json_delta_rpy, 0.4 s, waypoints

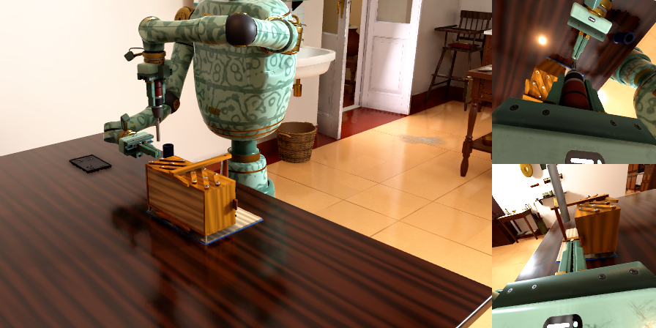R 445 51 137, -9 99 -12, 100 9 0, 2. L 443 67 313, 0 1 -100, -97 -26 0, 35. Base. Camera 1432 1478 757, -65 -67 -36, -72 70 1

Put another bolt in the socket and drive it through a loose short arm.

{"right": {"position": {"x": -0.7, "y": 3.9, "z": 14.0}, "grip": 0.00}, "left": {"position": {"x": -0.2, "y": 0.0, "z": 1.1}, "grip": 0.23}}
